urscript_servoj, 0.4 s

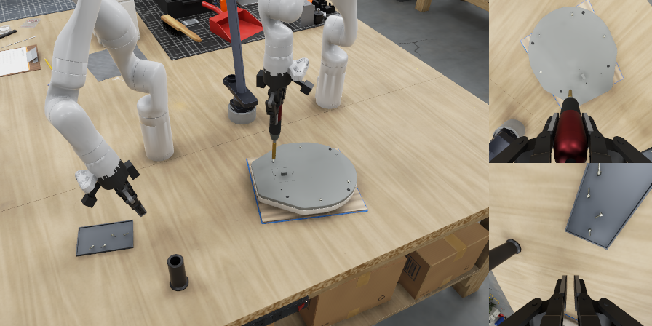R joints -43 26 4 124 -36 42 -7, 364 -475 865, 20 32 -93, -97 -8 -24, 10. L joints 54 23 -4 92 2 65 -103, 309 -43 992, 1 1 -100, 70 -71 0, 34. Camera 1199 -571 1741, -67 32 -67, 44 90 0
servoj([-0.7426, 0.4568, 0.0695, 2.1629, -0.6370, 0.7252, -0.1215]) # right
rq_move(225) # right
servoj([0.9425, 0.4016, -0.0632, 1.6071, 0.0379, 1.1334, -1.7921]) # left
rq_move(155) # left

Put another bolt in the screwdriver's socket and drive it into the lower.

servoj([-0.7419, 0.4772, 0.1480, 2.1586, -0.6921, 0.7212, -0.3091]) # right
servoj([0.9426, 0.4006, -0.0633, 1.6050, 0.0377, 1.1363, -1.7919]) # left
rq_move(196) # left
